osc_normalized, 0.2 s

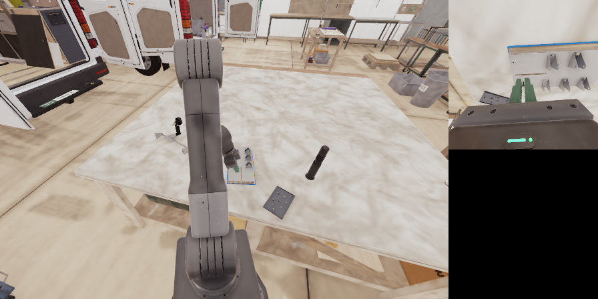R 460 -147 81, -5 -35 -94, 99 -14 -1, 6. Base. Camera -86 -11 736, 73 -10 -68, -13 -99 0

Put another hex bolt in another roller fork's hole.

[0.140, 0.096, -0.009, -0.235, 0.027, -0.017, 0.89, 0.000, 0.000, 0.000]
